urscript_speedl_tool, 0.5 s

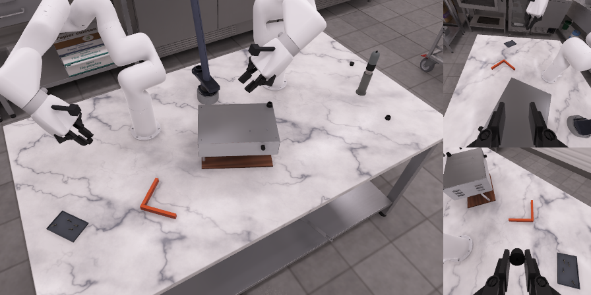R -437 784 742, 63 77 -9, -24 7 -97, 22. L 89 683 888, -72 65 -25, -42 -12 90, 36. Camera 1049, 0 75 66, 100 0 0

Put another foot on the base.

speedl(in_tool([0.199, -0.068, 0.061, 0.26, 0.53, -0.16]), a=5) # right
rq_move(251) # right
speedl(in_tool([0.077, -0.048, 0.108, -0.10, 0.65, -0.01]), a=5) # left
rq_move(151) # left
